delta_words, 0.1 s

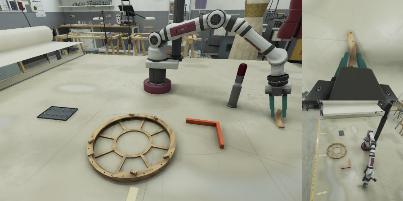R 549 393 565, 24 95 -21, -71 32 63, 27. Camera 418, 0 49 87, 100 1 0

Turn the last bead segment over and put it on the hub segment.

R right 0 tipaway 0 close 27
